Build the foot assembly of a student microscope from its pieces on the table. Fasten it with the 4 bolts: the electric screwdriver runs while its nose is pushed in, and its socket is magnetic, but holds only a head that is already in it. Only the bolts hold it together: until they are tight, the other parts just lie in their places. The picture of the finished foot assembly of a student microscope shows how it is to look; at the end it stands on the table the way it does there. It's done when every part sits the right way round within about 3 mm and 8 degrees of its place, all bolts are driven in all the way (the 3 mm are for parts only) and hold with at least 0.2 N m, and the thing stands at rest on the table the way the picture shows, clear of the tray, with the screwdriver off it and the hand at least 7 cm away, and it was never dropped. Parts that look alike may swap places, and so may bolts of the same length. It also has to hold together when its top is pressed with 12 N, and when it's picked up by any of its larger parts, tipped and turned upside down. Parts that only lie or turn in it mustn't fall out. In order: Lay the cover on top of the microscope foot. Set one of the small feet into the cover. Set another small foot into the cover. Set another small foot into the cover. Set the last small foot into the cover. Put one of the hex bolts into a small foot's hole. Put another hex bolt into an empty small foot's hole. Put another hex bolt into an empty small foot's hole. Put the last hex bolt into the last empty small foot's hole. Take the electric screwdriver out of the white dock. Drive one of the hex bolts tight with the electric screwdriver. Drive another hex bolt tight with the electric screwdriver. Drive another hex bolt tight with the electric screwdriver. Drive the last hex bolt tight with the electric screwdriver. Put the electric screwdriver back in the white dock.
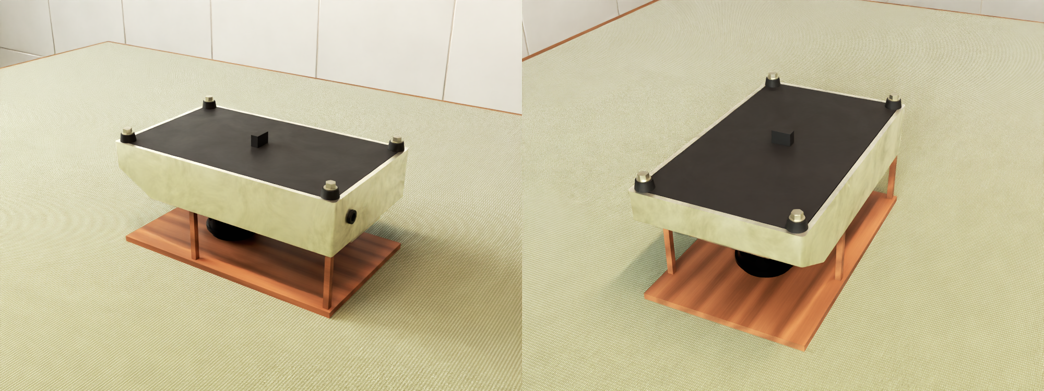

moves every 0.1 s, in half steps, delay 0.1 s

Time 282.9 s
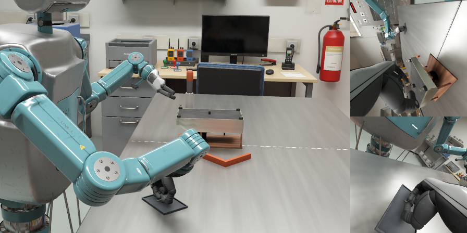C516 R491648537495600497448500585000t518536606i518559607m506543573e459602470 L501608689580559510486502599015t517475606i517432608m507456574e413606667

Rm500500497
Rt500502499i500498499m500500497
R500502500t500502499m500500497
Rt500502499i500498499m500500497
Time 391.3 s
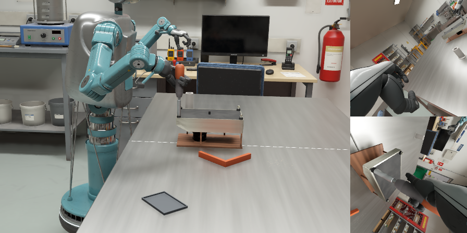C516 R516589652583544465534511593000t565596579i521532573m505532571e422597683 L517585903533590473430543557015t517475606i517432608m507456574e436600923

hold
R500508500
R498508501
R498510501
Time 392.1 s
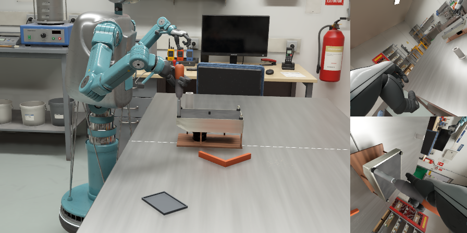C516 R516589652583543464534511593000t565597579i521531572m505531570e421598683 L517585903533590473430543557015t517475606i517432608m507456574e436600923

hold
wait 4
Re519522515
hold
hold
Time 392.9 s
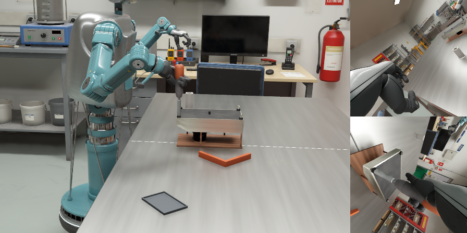C516 R516589652583543464534511593000t565597579i521531572m505531570e423599684 L517585903533590473430543557015t517475606i517432608m507456574e436600923

hold
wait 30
R500506500
R500496500
R500482500
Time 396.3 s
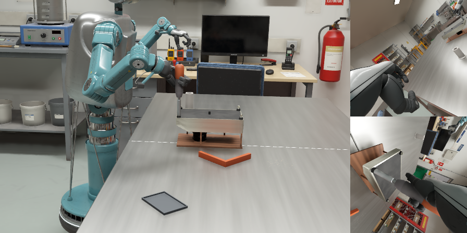C516 R516589652583543464534511593000t565597579i521531572m505531570e424600684 L517585903533590473430543557015t517475606i517432608m507456574e436600923

R500466500
R506448501
R534450499500504500500
R570462492500510500500
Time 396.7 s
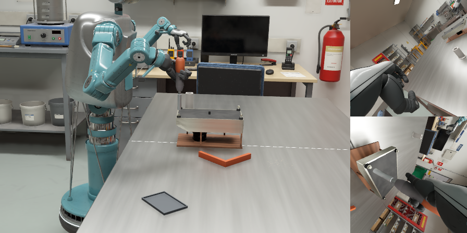C516 R517582652583543464534511593000t565596579i521531572m505531570e425597682 L517585903533590473430543557015t517475606i517432608m507456574e436600923

R594478488500514500500
R603488490500514500500
R604494491502514499500
R602494492502514499500
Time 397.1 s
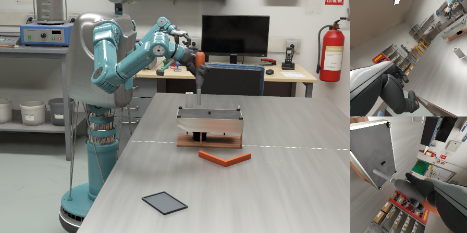C516 R537578650579543457543511590000t565596579i521531572m505531570e435588677 L517585903533591473430542557015t517475606i517432608m507456574e436600923

R603494490500514500500
R604494488500516500500
R606498487502516499500
R603502490500514497500
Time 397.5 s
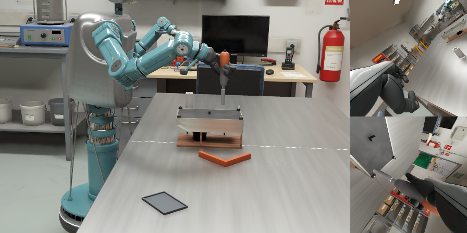C516 R558577647575543449552510585000t565596579i521531572m505531570e451581678 L517585903533591473430542557015t517475606i517432608m507456574e436600923

R578516493499510498500
R547528499
R520524500m500504489
hold
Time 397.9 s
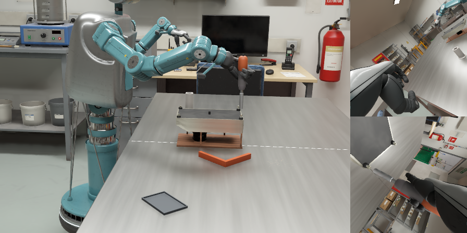C516 R572581645572542445557510582000t565596579i521531572m505531570e466577685 L517585903533591473430542557015t517475606i517432608m507456574e436600923

R501500502
hold
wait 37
R500502500500500503500
R501506502499502506500
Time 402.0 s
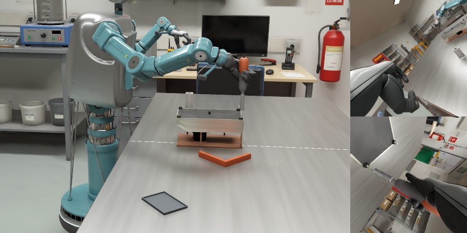C516 R572582645572542445557510582000t565596579i521531572m506531570e467577685 L517585903533591473430542557015t517475606i517432608m507456574e436600923

R504512502
R501514502500500503500
R500516500
R497516500
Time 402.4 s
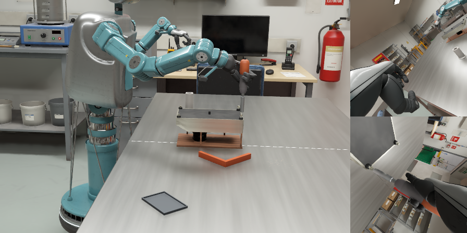C516 R573584645571543444557512581000t565596579i521531572m506531570e468577686 L517585903533591473430542557015t517475606i517432608m507456574e436600923

R498518501
R500514500
R502516499
hold
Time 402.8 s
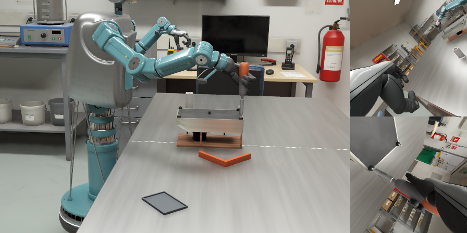C516 R572586645571543444557512581000t565597579i521531572m506531570e467578686 L517585903533590473430543557015t517475606i517432608m507456574e436600923

hold
hold
hold
R500508500
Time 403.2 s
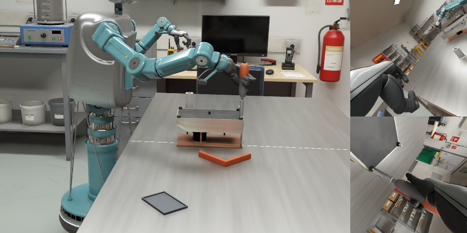C516 R572587645570544444557512581000t564597579i521531572m506531570e468578686 L517585903533591473430543557015t517475606i517432608m507456574e436600923

hold
R500510500
hold
R500510500
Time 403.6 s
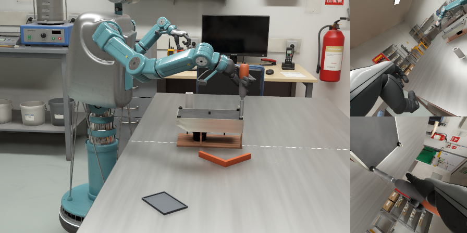C516 R572588645571544444557512581000t564597579i521531572m506531570e467579686 L517585903533590473430543557015t517475606i517432608m507456574e436600923

hold
R500510500
hold
R500510500
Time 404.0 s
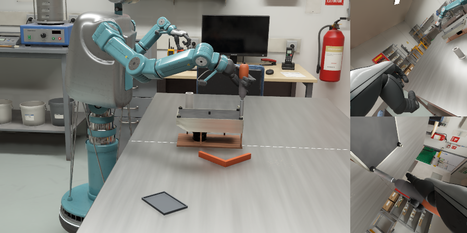C516 R572588645571544444557512581000t564597579i521531572m506531569e467579686 L517585903533590473430543557015t517475606i517432608m507456574e436600923

hold
R500512500
hold
hold
